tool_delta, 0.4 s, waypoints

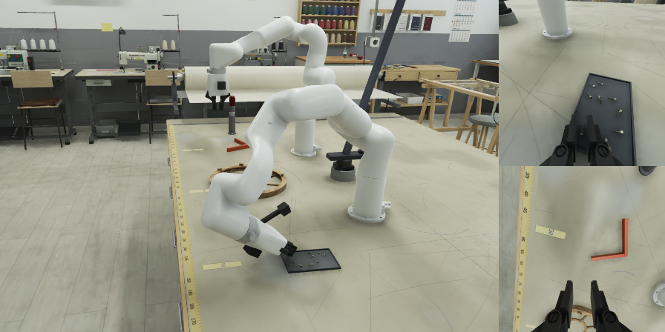R -141 414 1906, 0 100 0, 89 0 45, 24. L 115 608 970, 73 57 38, 46 0 -89, 12. Camera 645, 1 35 93, 100 -2 0

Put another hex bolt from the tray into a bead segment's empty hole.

R500500500 L494500504500500500500
